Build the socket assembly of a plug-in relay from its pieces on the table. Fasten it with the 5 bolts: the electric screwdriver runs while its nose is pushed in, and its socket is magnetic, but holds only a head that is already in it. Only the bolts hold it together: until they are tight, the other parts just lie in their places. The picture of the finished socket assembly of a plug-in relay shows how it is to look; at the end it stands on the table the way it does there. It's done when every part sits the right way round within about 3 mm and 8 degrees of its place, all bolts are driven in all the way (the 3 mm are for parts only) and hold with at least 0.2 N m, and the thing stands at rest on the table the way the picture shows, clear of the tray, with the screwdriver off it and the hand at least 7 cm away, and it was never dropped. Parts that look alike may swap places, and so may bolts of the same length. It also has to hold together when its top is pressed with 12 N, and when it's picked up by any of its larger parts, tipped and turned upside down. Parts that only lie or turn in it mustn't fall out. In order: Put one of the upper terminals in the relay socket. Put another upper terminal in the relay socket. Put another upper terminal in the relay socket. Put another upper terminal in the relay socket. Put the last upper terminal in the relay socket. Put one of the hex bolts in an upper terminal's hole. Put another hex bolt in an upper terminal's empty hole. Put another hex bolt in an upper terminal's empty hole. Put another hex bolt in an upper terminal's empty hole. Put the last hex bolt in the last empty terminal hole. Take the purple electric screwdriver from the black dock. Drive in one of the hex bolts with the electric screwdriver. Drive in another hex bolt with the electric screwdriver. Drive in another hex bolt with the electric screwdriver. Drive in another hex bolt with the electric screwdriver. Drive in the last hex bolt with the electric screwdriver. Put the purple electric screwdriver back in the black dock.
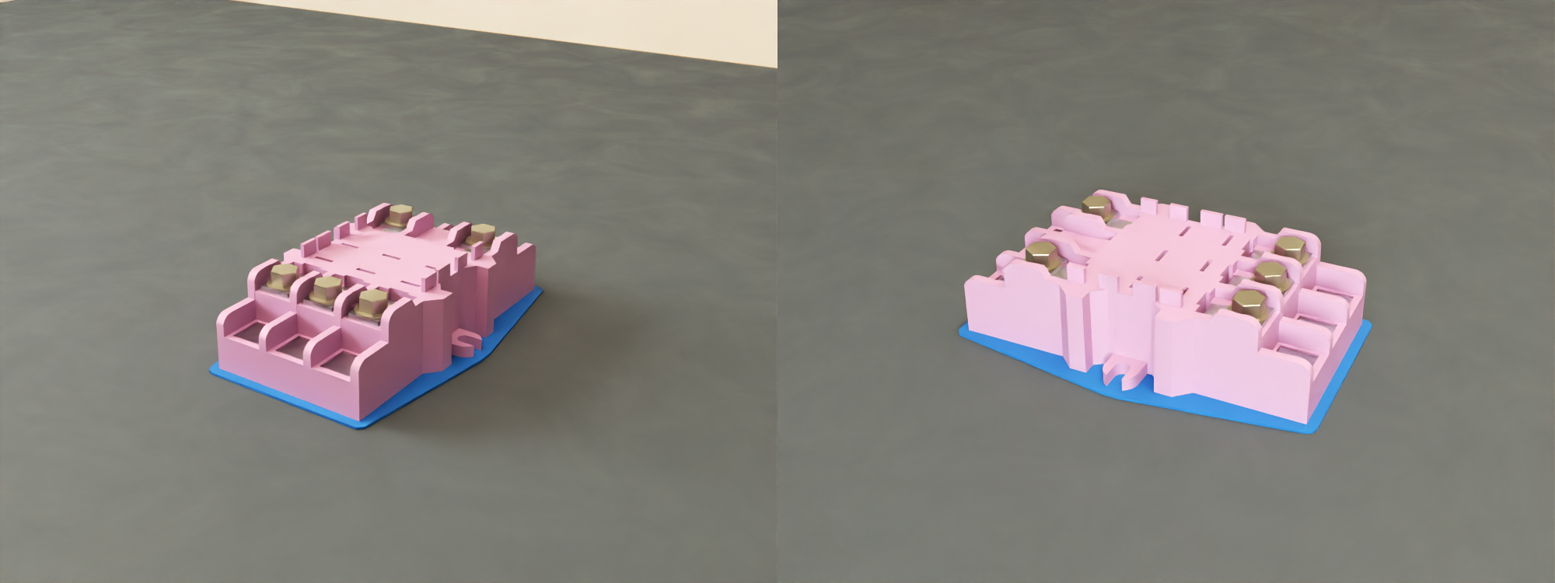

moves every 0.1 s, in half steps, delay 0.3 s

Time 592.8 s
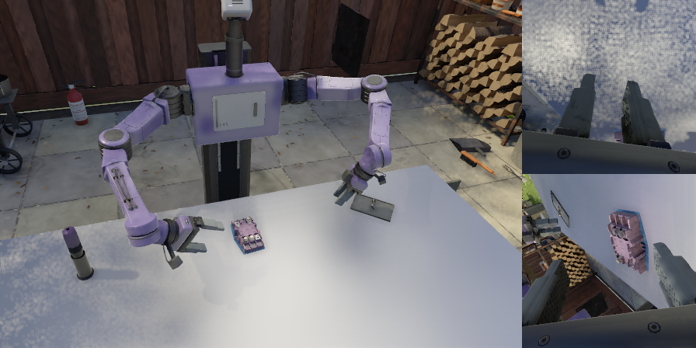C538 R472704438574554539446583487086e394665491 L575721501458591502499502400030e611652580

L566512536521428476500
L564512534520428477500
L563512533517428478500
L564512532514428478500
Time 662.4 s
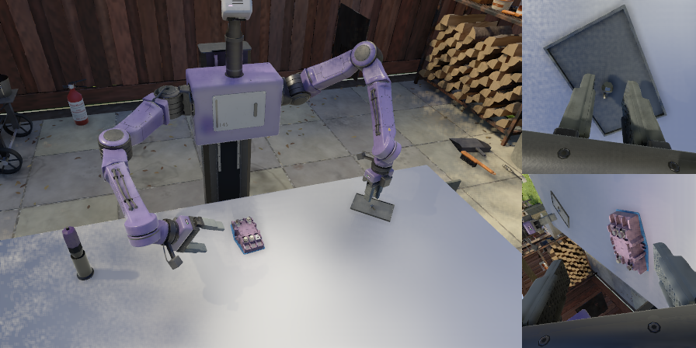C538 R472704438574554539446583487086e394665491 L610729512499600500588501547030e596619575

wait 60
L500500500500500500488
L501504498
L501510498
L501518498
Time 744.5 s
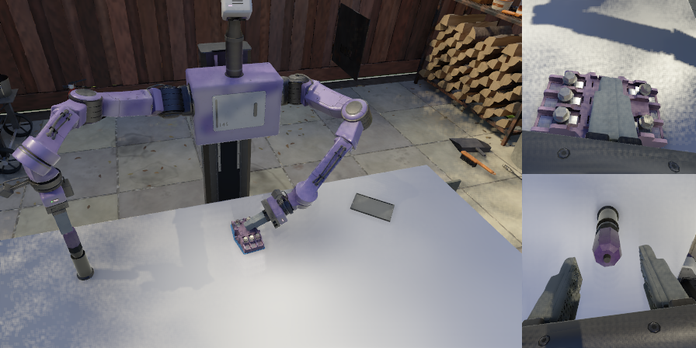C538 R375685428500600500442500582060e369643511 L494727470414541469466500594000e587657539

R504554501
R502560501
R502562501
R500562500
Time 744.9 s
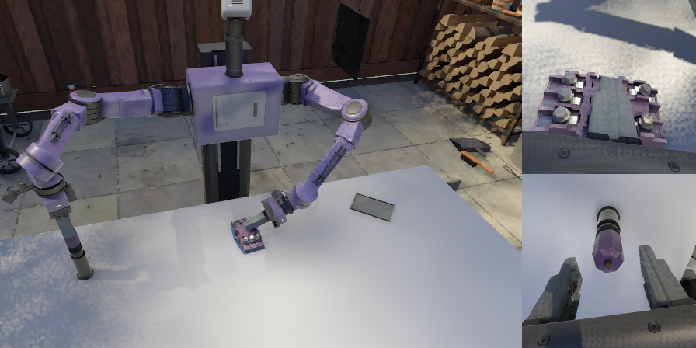C538 R376690428499600500442500582060e369644512 L494727470414541469466500594000e587657539

R502562501
R502556501
R502544501
R500530500
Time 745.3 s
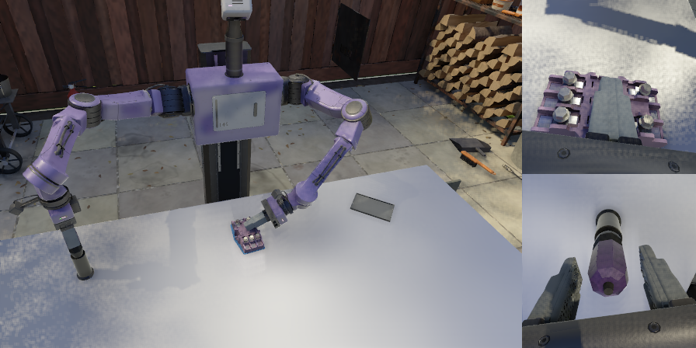C538 R376700428499600500442500582060e368647512 L494727470414541469466500594000e587657539

hold
R500506500
hold
R500500500500500500460
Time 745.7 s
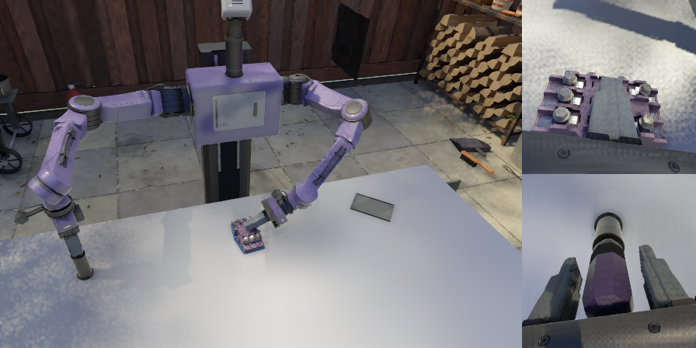C538 R376707428500600500442500582060e367649512 L494727470414541469466500594000e587657539

R500500500500500500460
R500500500500500500461
hold
R500498500
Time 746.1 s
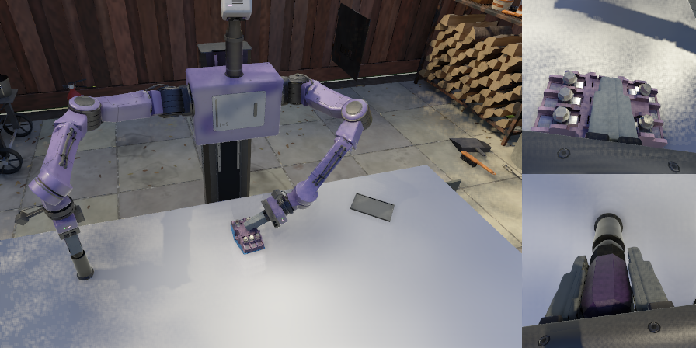C538 R376707428500600500442500582034e367649512 L494727470414541469466500594000e587657539

R500492500
R499484502
R499470502
R499456502
R502442501 L502500501
R503434500
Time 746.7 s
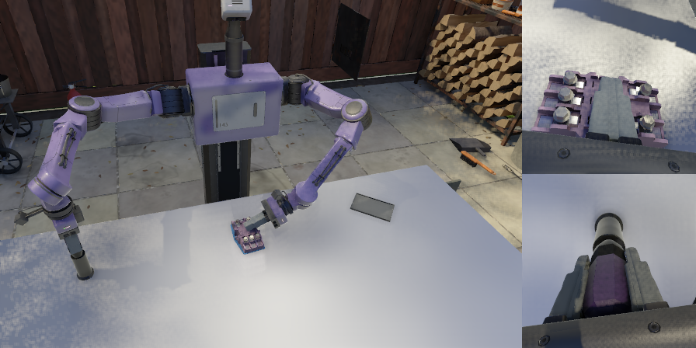C538 R376707428500600500442500582034e367649512 L494727469414541469466500594000e587657539

R503426500
R504422501e509482495
R503420502
R502430501
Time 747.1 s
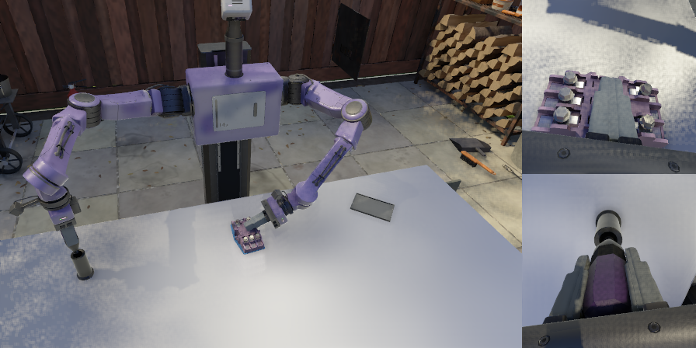C538 R376698428500600500442500582034e367647512 L494727469414541469467500594000e587657539

R500442500
R498458499
hold
hold
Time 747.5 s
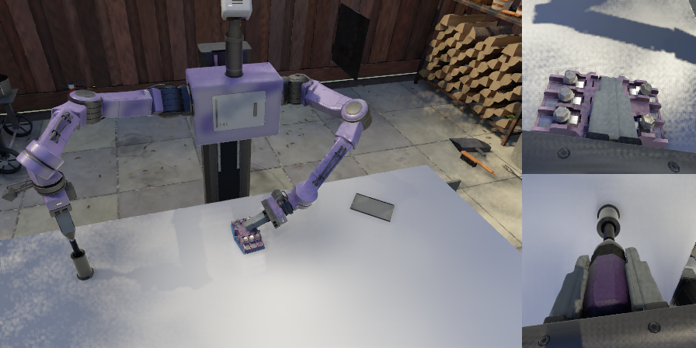C538 R376686428500600500442500582034e369644512 L494727469414541469467500594000e587657539

hold
hold
hold
hold
hold
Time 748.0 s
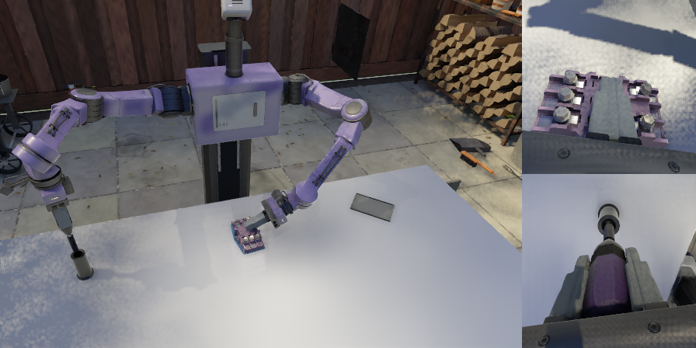C538 R376682428500600500442500582034e370642511 L494728469414541469467500594000e587657539

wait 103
R502496501
R502494501
R503492502
R514486508
R531482516500498500500
R561476526500496500500
R588476537500492500500
R610478547500490500500
R623484554501490498500
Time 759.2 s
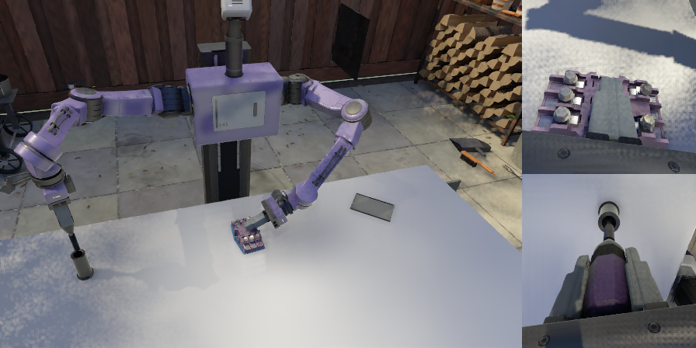C538 R378681429500600500442500582034e370641512 L494728469414541469467500594000e587657539

R627488557501490498500e497492508
R628490560501490498500
R629492559501490498500
R631496560501490498500
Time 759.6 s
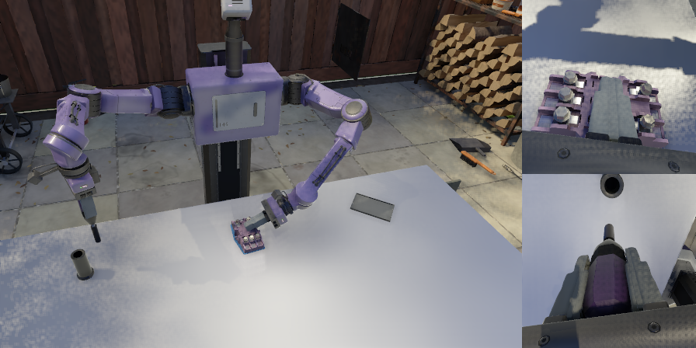C538 R396678436499600500438500578034e368639515 L494728469414541469467500594000e587657539

R632498558500490500500
R633498557500490500500
R633498557500490500500e539470479
R633502560500488500500
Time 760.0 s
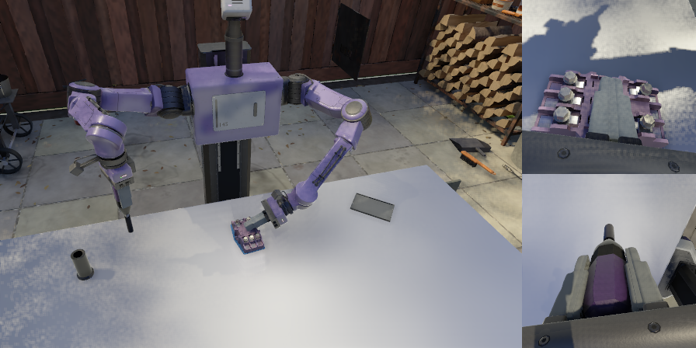C538 R414677444500600500434500575034e369637515 L494727469414541469467500594000e587657539

R632506561501488498500
R631508560501488498500
R629512559501490498500
R627514557500490500500e568470467
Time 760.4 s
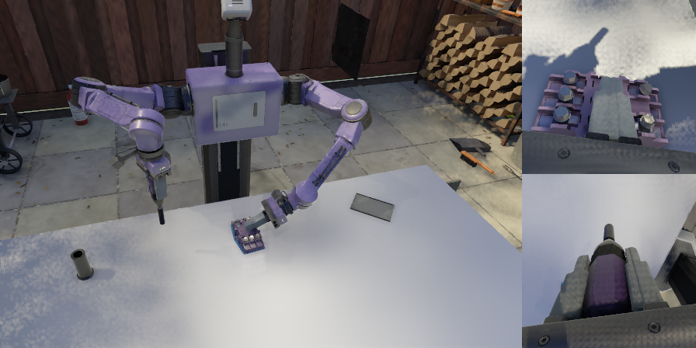C538 R435677453499600500430500571034e375632512 L494728469414541469467500594000e587657539

R627516555500490500500
R627516555500490500500
R625518553500490497500
R626522556500488497500
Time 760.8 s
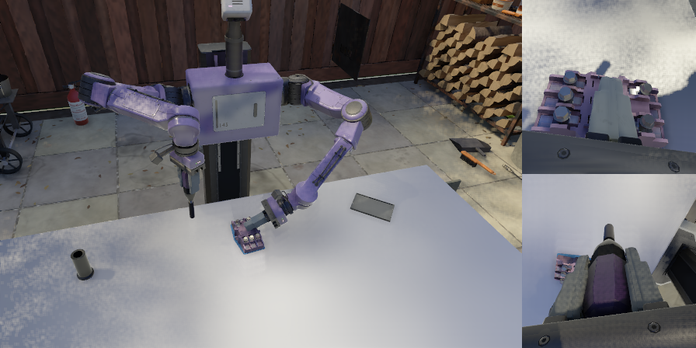C538 R456680463499600500426499567034e384626507 L494727469414541469467500594000e587657539

R623526557500488497500e594490473
R621530555501490498500
R605534548501492498500
R582540538
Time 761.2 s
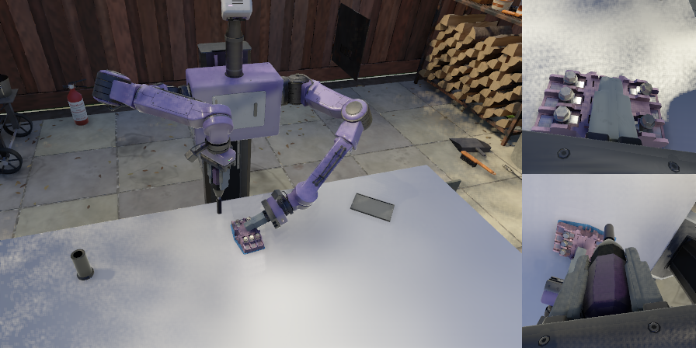C538 R476683471499600500422499562034e398622502 L495728469414541469467500594000e587657539

R552544525498496499500
R527544514
R511534506
R503522502
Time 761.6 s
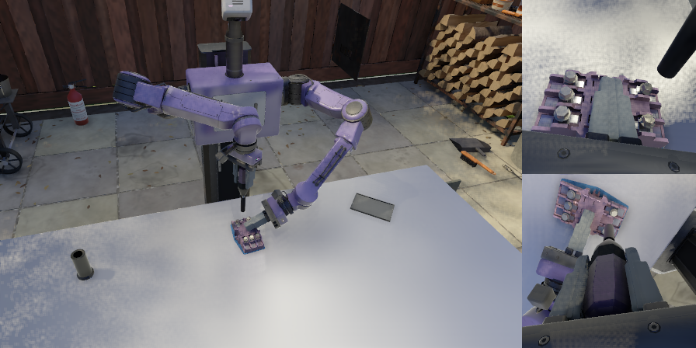C538 R494688479499600500419499558034e413621499 L495728469414541469466500594000e587657539

R502510501
hold
hold
hold
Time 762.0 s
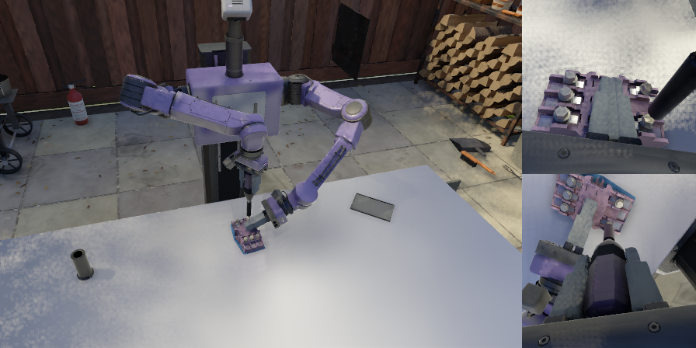C538 R497695481499600500418500558034e416623497 L494728469414541469467500594000e587657539

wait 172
R497500498502500497500e490512493
R492502497505500494500
R488502493507500490500
R485502493506500489500
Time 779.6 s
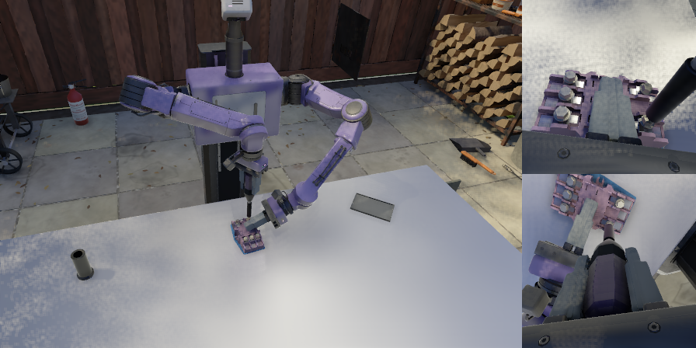C538 R497695481500600500418500558034e416623497 L495727469414541469467500594000e587657539

R488500496505500491500
hold
hold
hold
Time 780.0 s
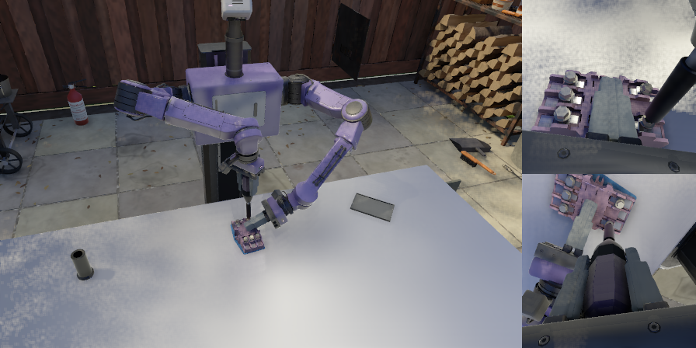C538 R496696480505600503418502558034e412626496 L494728469414541469466500594000e587657539

hold
hold
hold
hold
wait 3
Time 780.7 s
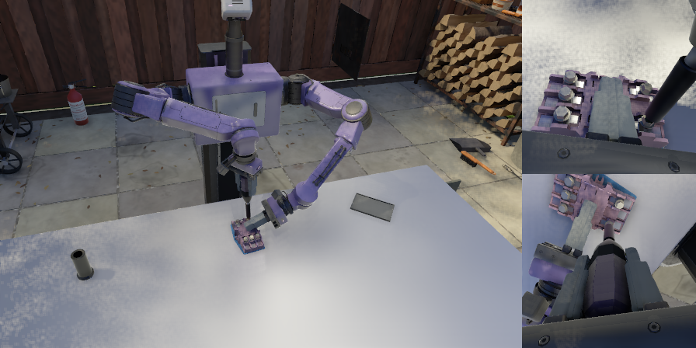C538 R495696480506600504418503558034e410627496 L495727469414541469467500594000e587657539

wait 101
R500500500
R500504500
R500506500
R499504502
hold
hold
hold
hold
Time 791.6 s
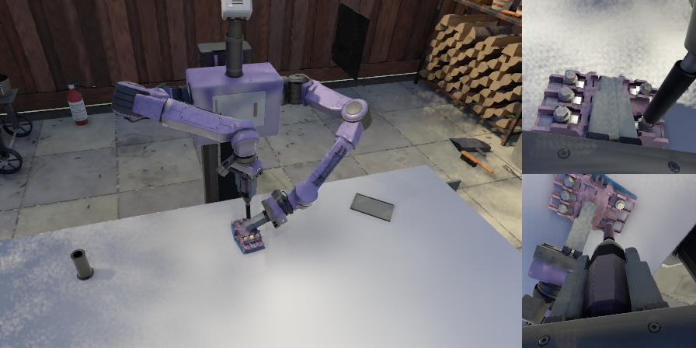C538 R495697480506600504418503558034e410627495 L495728469414541469466500594000e587657539

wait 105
R500498500
R500502500
R501508498
R501510498
R502508501
hold
R502506501
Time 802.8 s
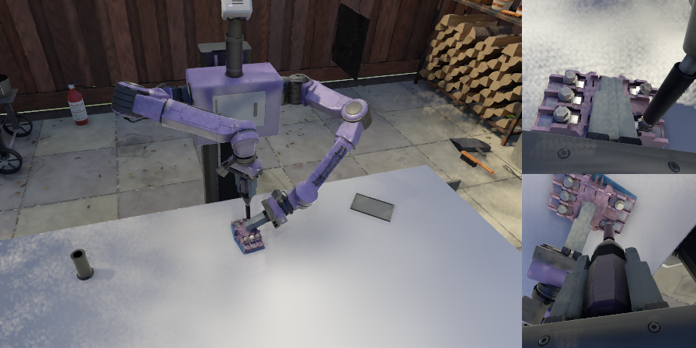C538 R495698480506600504418503558034e410627495 L495727469414541469467500594000e587657539

hold
R502500501
R502500501
hold
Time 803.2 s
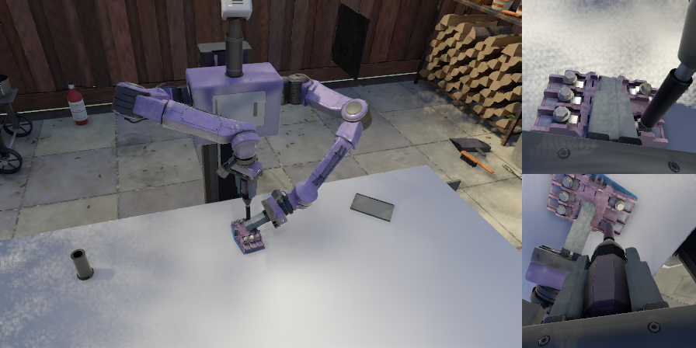C538 R495699480506600504418503558034e411628495 L495728470414541469466500594000e587657539

R500502500
hold
hold
R500504500
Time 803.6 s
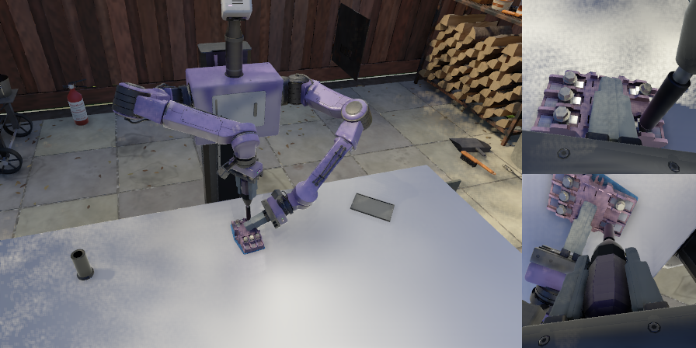C538 R495700480506600503418503558034e411628495 L494727470414541469467500594000e587657539

R500504500
hold
hold
hold
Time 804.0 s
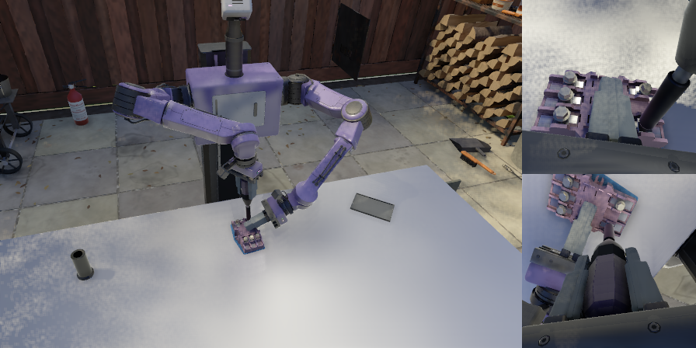C538 R495700480506600504418503558034e411628495 L494727470414541469467500594000e587657539

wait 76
R502502501499500502500
R503504502
R503504502498500503500
R503504502499500504500
R504504501499500504500
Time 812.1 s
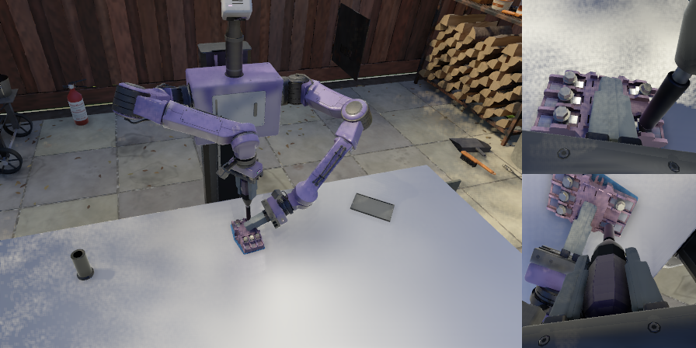C538 R495700480506600503418503558034e411628495 L494727470414541469467500594000e587657539

R506506502499500504500
R505506504496500505500
R505506504496500505500
R505506504
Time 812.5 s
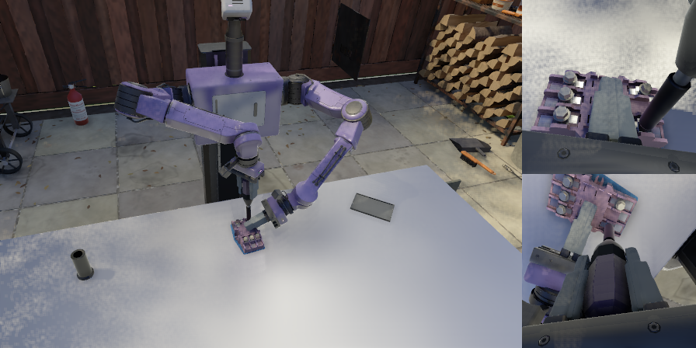C538 R496700480504600503418502558034e413627495 L495727470414541469466500594000e587657539

R504506501499500504500 L500500500
R504508501
hold
R502508501
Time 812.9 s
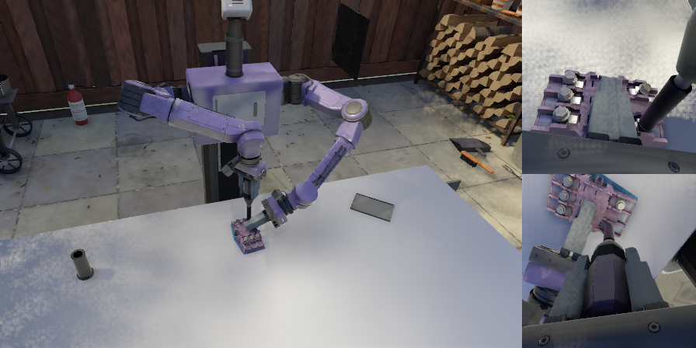C538 R497700481501600501418501557034e415626495 L494727470414541469467500594000e587657539

R500508500500500500500
R500508500
R500508500
R500508500
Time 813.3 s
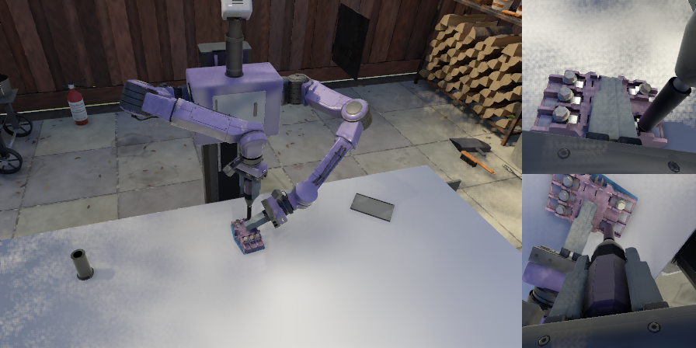C538 R497700481500600501418500557034e417626495 L494727470414541469467500594000e587657539

R500508500
R500508500
R500508500
R500508500
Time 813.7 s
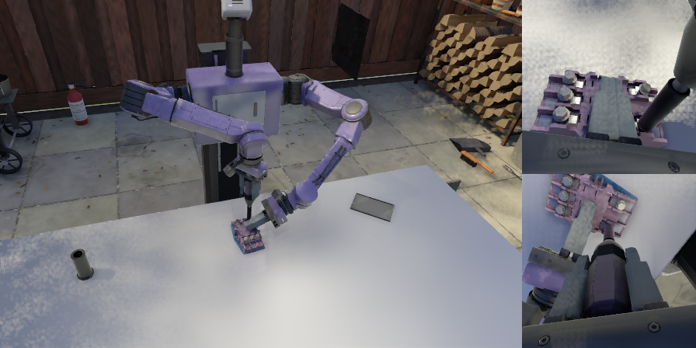C538 R497701481500600500418500557034e417626495 L494727470414541469466500594000e587657539

R500508500
R500510500
hold
hold
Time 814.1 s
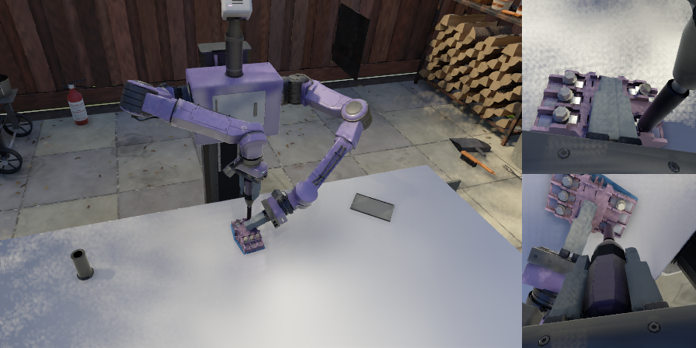C538 R497701481500600500418500557034e417626495 L494727470414541469466500594000e587657539

R500508500
R500508500
hold
R500508500
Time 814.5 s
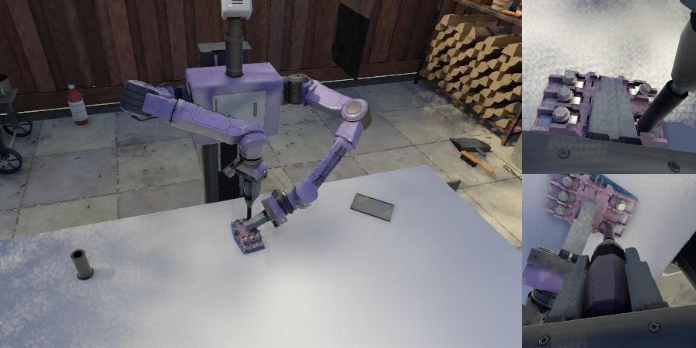C538 R497701481500600500418500557034e417626495 L494727470414541469467500594000e587657539

hold
hold
hold
hold
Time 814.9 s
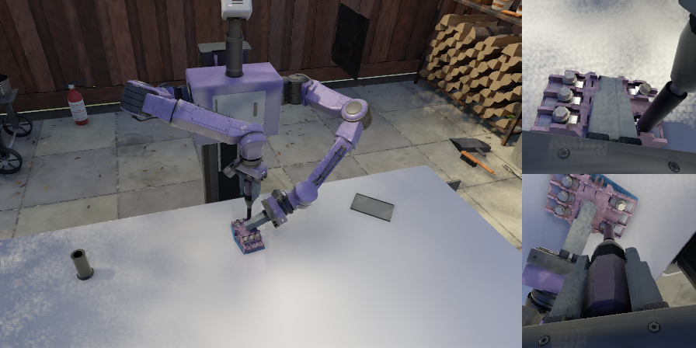C538 R497702481500600500418500557034e417626495 L494727470414541469467500594000e587657539

hold
hold
hold
hold
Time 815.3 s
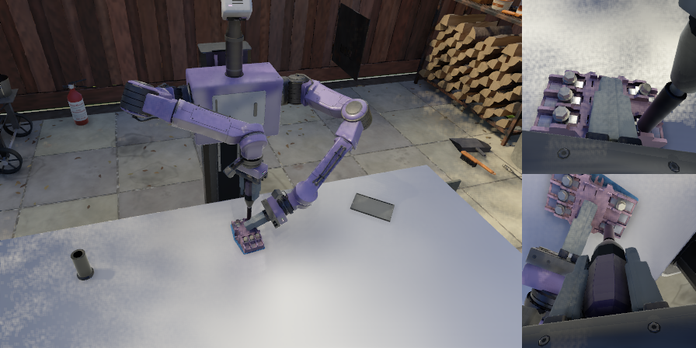C538 R498702481500600500418500557034e417626495 L495727470414541469466500594000e587657539

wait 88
R500502500
R500496500
R499486502
R497478500
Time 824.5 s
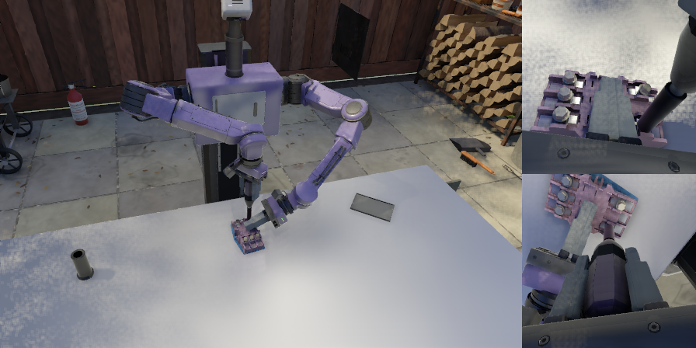C538 R497702481500600500418500557034e417626495 L494727470414541469467500594000e587657539

R499468502
R493460502497496500500e492488507
R486464505490492503500
R475476506486486505500
